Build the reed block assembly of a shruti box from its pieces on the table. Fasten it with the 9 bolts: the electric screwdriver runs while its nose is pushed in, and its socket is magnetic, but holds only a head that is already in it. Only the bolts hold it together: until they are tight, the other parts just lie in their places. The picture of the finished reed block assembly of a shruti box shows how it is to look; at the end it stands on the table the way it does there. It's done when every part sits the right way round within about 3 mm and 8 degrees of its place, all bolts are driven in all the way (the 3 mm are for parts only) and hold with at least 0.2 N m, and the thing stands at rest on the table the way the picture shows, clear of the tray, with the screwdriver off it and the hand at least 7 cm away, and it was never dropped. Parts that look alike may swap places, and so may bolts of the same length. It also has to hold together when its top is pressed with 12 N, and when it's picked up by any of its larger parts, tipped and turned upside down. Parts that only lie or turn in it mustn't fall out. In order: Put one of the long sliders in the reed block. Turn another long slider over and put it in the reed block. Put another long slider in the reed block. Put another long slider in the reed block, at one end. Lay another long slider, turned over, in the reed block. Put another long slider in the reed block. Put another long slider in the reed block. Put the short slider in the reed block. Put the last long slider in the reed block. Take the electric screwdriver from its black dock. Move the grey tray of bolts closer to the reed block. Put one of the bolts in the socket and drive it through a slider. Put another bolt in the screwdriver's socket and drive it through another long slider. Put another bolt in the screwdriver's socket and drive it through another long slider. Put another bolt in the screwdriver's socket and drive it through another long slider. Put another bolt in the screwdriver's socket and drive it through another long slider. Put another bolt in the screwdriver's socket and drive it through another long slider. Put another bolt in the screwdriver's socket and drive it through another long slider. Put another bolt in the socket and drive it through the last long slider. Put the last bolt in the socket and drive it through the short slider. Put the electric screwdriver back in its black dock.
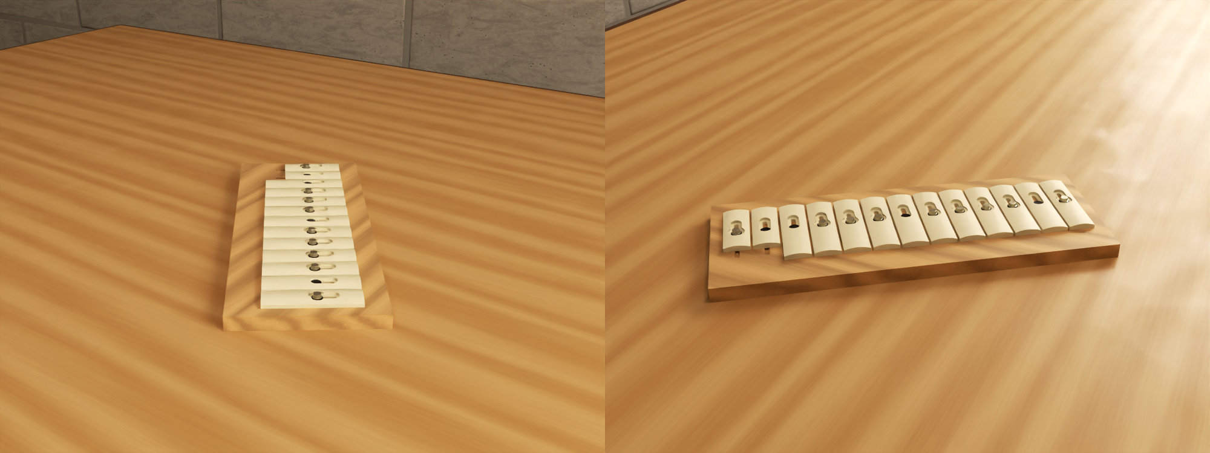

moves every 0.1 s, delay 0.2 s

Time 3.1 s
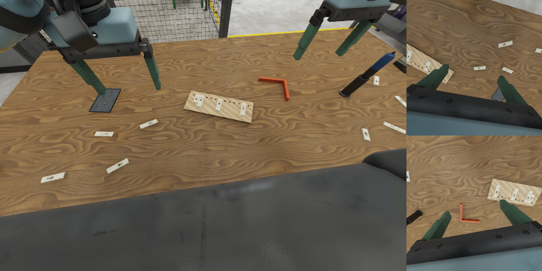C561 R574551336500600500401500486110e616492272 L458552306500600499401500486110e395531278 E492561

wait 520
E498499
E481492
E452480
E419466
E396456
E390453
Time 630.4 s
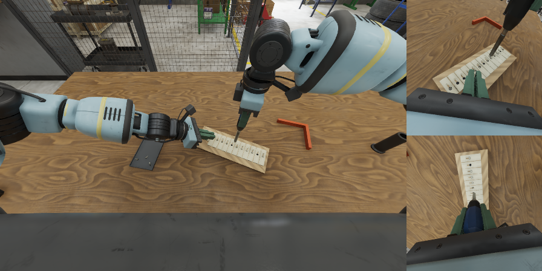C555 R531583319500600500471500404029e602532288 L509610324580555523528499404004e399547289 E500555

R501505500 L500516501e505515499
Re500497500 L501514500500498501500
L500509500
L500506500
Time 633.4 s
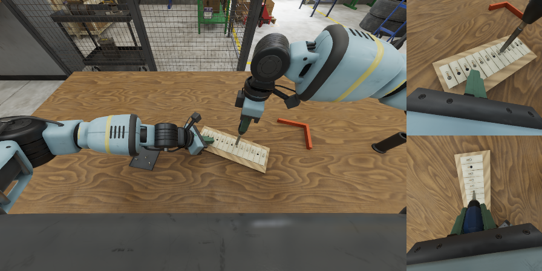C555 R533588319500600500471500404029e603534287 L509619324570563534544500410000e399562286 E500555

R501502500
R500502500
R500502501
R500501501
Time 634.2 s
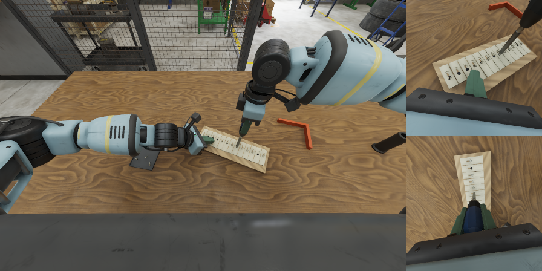C555 R534590318500600500471500404029e604535287 L508619324570563534544500410000e399562286 E500555

hold
hold
hold
hold
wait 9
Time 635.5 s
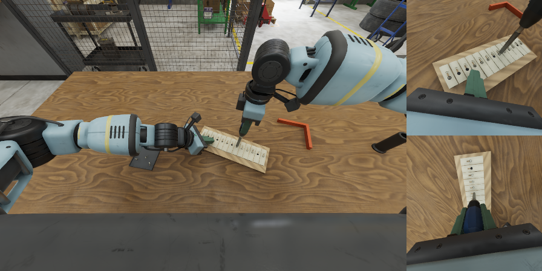C555 R534590318500600500471500404029e604535287 L508619324570563534544500410000e399562286 E500555

hold
R500500500
R500501500
R500502500
hold
R500501500
hold
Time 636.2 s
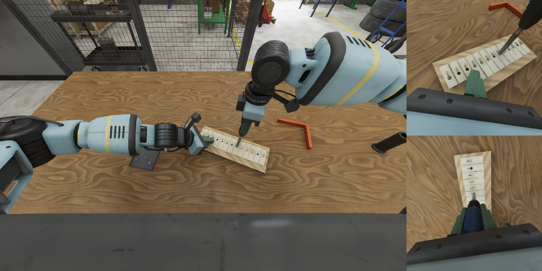C555 R534591318500600500471500404029e604536287 L508619324570563534544500410000e399562286 E500555

hold
hold
hold
hold
hold
hold
hold
hold
hold
R500500500
R500501500
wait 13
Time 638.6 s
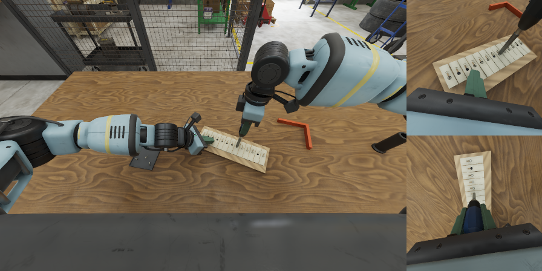C555 R534591318500600501471501404029e604536287 L508619324570563534544500410000e399562286 E500555

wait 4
R500502500
R500503500
R500504500
hold
R500504500
hold
R500504500
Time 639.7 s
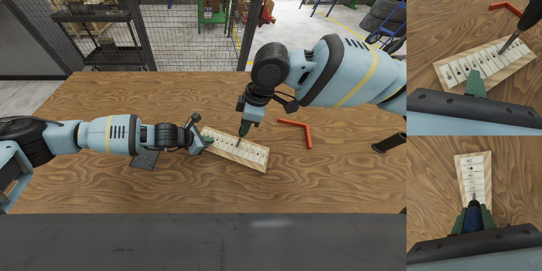C555 R534591318500600501471501404029e604536287 L508619324570563534544500410000e399562286 E500555

hold
R500504500
hold
hold
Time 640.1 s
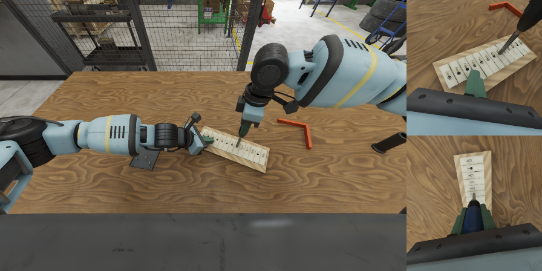C555 R534592318500600501471501404029e604536287 L508619324570563534544500410000e399562286 E500555

hold
hold
R500504500e498526500
hold
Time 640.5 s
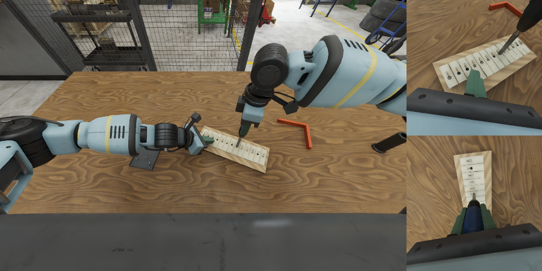C555 R534592318500600501471501404029e604536287 L508619324570563534544500410000e399562286 E500555

R500505501
hold
R500504500
R500505500
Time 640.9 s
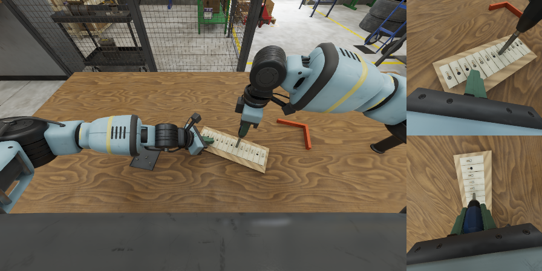C555 R534593319500600500471501404029e604544287 L508620324570563534544500410000e399563286 E500555

hold
hold
hold
R500505500
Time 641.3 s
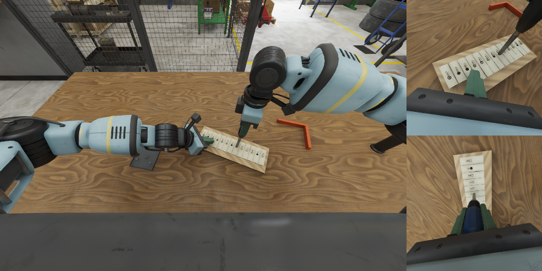C555 R534593319500600501471501404029e604544287 L508620324570563534544500410000e399563286 E500555

hold
hold
hold
R500505501
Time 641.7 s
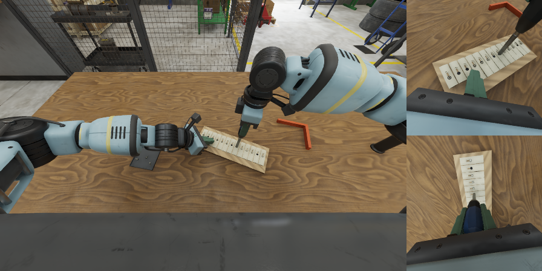C555 R534593319500600501471501404029e604544287 L508620324570563534544500410000e399563286 E500555

hold
hold
hold
R500505500
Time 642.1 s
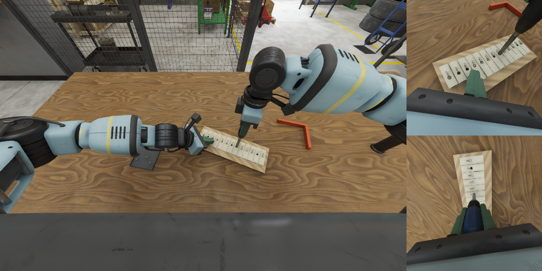C555 R534594319500600500471500404029e604544287 L508620324570563534544500410000e399563286 E500555

hold
hold
hold
hold
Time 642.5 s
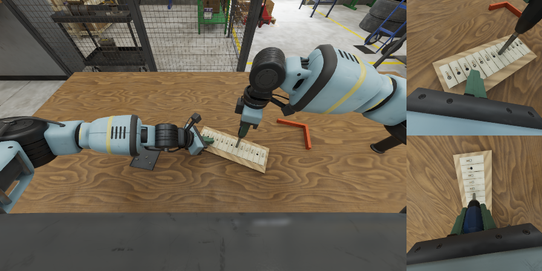C555 R534594319500600501471501404029e604544287 L508620324570563534544500410000e399563286 E500555

hold
R500505500
hold
hold
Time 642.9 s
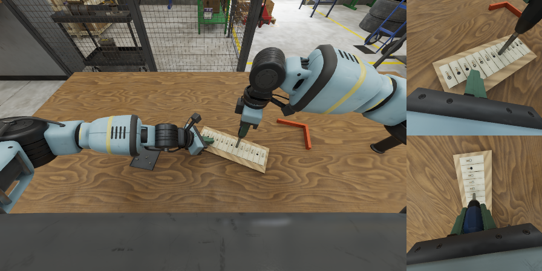C555 R534594319500600501471501404029e604544287 L508620324570563534544500410000e399563286 E500555

hold
R500505500499500500500
hold
hold
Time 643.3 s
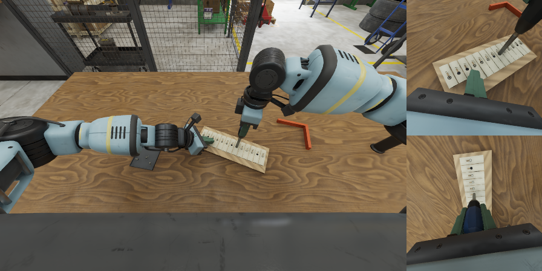C555 R534594319500600501471501404029e604544287 L508620324570563534544500410000e399563286 E500555

R500505500
hold
hold
hold
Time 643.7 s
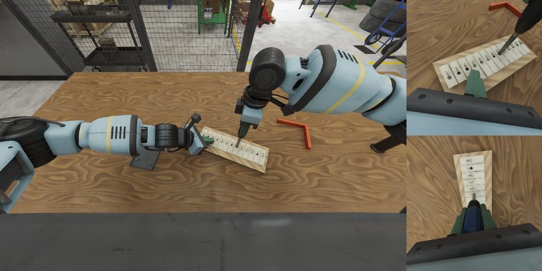C555 R534594319500600500472500404029e604544287 L508620324570563534544500410000e399563286 E500555

hold
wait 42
R500501500
R500490500
R499479500
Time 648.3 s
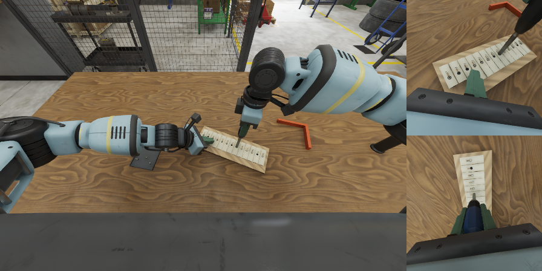C555 R534594319500600500472500404029e604544287 L508620324570563534544500410000e399563286 E500555

R497471501
R493467501 L498499499500501501500
R488465501 L495489499499504502500
R485466502e485480507 L493481498499507502507
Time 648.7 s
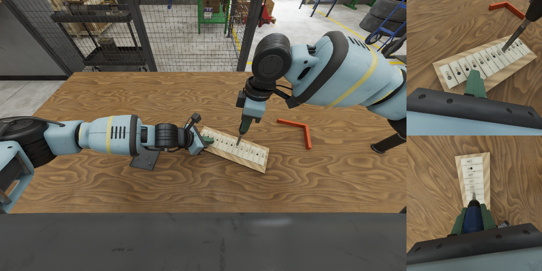C555 R533586319500600500471500404029e603540288 L508620324570563534544500410000e399563286 E500555

R486475501 L492486496499509503500
R489485500 L492495495498511504500e506457510
R490488501 L492498496498511504500
R491488501 L491498498499510504500
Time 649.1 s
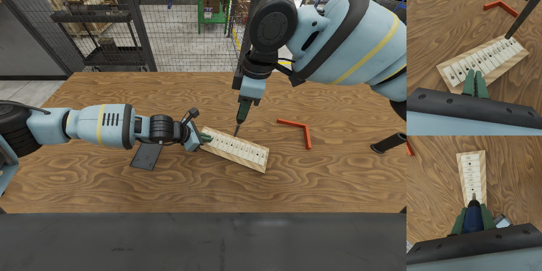C555 R527572319500600500471500404029e596533291 L505614323570567525533500406004e399546289 E500555

R490487500e492488502 L491497497499511504500
R490489500 L491498496499511504500
R487484500e488483502 L488498493499516506500e485524492
R481477500e483472501 L480497491500523508500
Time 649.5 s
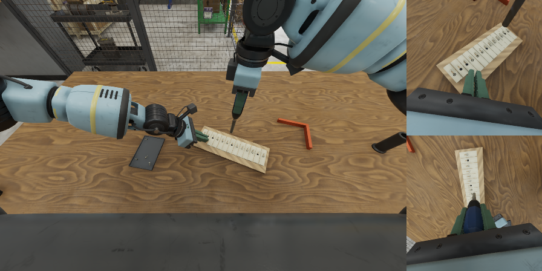C555 R523566319500600500471500404029e592528292 L501612321569571513518500402004e400536290 E500555

R477473500 L474496490500528509504
R479475500e480480501 L471496488501533511500
R485479501 L468496488504536512500
R493488500 L465497490506537512500
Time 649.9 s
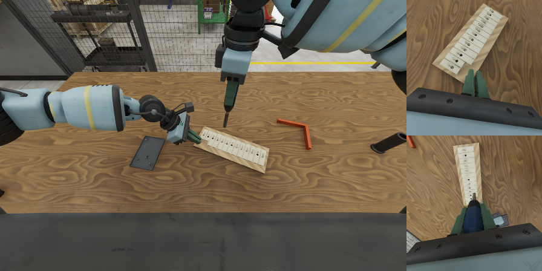C555 R515559319500600500471500404029e586521293 L494612319562578493488500401006e396544288 E500555

R498496500 L464499492507538512503
R500500500 L463501493509539511500
L461503494511540510500
L460504495513541509500e494487497
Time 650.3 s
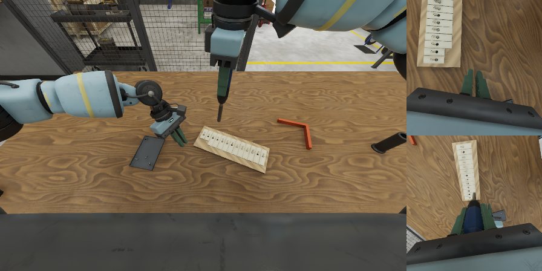C555 R511552319500600500471500404029e581516293 L478610314537588471437501423008e396541288 E500555

L460505495514542507500
L461506496515542504500
L462506498515542502504e476492484
L465507498515541499500
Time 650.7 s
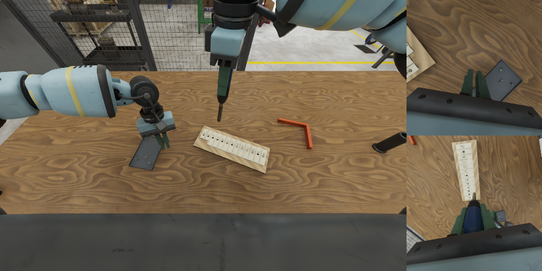C555 R511552319500600500471500404029e581516293 L461611311508597475403501474008e393536286 E500555

L470508498513538497500
L480512497508525498500
L491515498503510500500
L497511499501503500500
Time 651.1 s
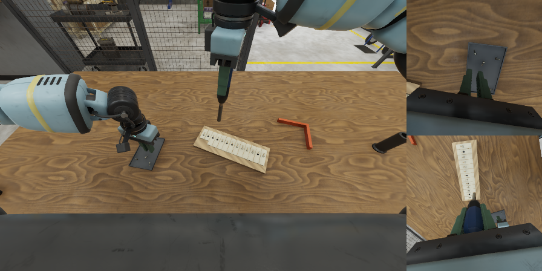C555 R511552319500600500471500404029e581516293 L446614310500600496407501536012e381535277 E500555

hold
hold
hold
hold
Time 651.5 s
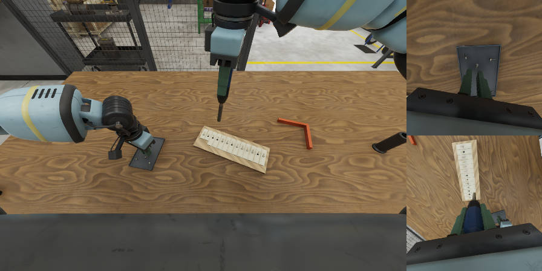C555 R511552319500600500471500404029e581516293 L443619309500600499411501545012e379537275 E500555

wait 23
L500500500500500500497
L499505501
L499511502e503502502
L498513502500499500500
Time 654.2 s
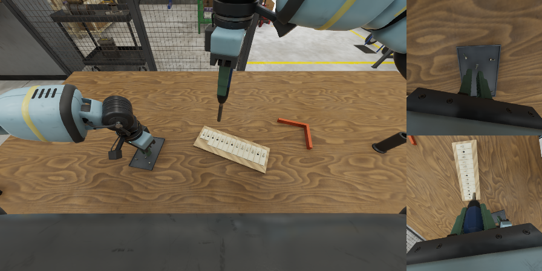C555 R511552319500600500471500404029e581516293 L443619309500600499410501544008e379537276 E500555

L499511501
L499507499
hold
hold
